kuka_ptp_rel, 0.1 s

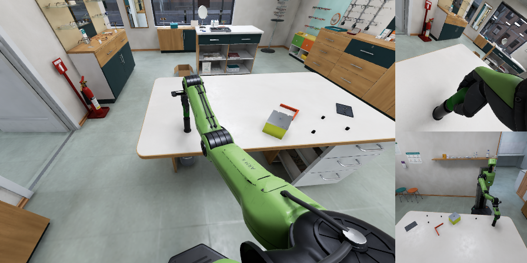R joints 61 3 51 -74 3, 763 -190 935, 1 0 -100, 100 -8 1, 28, tips 15 24 124, 23 67 125, 6 68 125, -10 43 56. Torso joints 648. Base. Head -20 45. Camera 127 -28 1406, 66 -24 -71, -34 -94 0

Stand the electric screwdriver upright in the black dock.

GRIP(13.3)
SET_thumb({thumb_x -1.4, thumb_y -8.5, thumb_z 4.0})
SET_index({index_x 0.9, index_y 4.7, index_z 1.4})
SET_middle({middle_x -0.1, middle_y 3.5, middle_z 1.9})
